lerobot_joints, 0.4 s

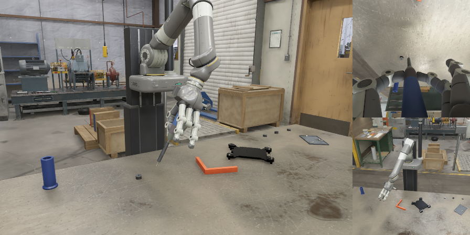R joints -18 45 -30 103 -22 42 0, 601 -179 174, -2 -46 -89, 100 -9 2, 23, tips 0 -26 157, 30 95 177, 0 20 160, -30 95 176. Torso joints 815. Base. Camera 1361 -598 426, -85 48 -22, 49 87 0
{"j1.pos": -17.6, "j2.pos": 44.7, "j3.pos": -29.9, "j4.pos": 102.6, "j5.pos": -22.4, "j6.pos": 42.2, "j7.pos": -0.5, "grip.pos": 15, "thumb_x.pos": 0.0, "thumb_y.pos": -26.0, "thumb_z.pos": 157.3, "index_x.pos": 30.3, "index_y.pos": 94.8, "index_z.pos": 176.6, "middle_x.pos": 0.0, "middle_y.pos": 19.9, "middle_z.pos": 160.0, "ring_x.pos": -30.3, "ring_y.pos": 94.7, "ring_z.pos": 176.3, "t1.pos": 815.5, "forward.pos": 0.0, "left.pos": 0.0, "turn_left.pos": 0.0}

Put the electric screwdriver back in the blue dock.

{"j1.pos": -4.4, "j2.pos": 41.2, "j3.pos": -28.4, "j4.pos": 101.1, "j5.pos": -16.8, "j6.pos": 46.6, "j7.pos": -6.2, "grip.pos": 5, "thumb_x.pos": 0.0, "thumb_y.pos": -10.3, "thumb_z.pos": 148.8, "index_x.pos": 30.3, "index_y.pos": 94.7, "index_z.pos": 176.6, "middle_x.pos": 0.0, "middle_y.pos": -4.2, "middle_z.pos": 146.9, "ring_x.pos": -30.3, "ring_y.pos": 94.7, "ring_z.pos": 176.2, "t1.pos": 815.6, "forward.pos": 0.2, "left.pos": 0.0, "turn_left.pos": 0.0}
